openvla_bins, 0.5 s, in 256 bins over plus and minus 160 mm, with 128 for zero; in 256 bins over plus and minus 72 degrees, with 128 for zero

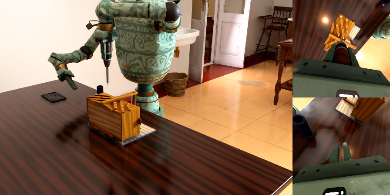R -415 -58 1936, 57 80 -20, -23 -9 -97, 14. L -184 -195 1569, -1 93 36, 52 -30 80, 35. Base. Camera 757, 1 -93 -36

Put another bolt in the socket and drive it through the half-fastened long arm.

72 129 185 135 84 157 39 171 165 59 128 128 128 59 128 128 128
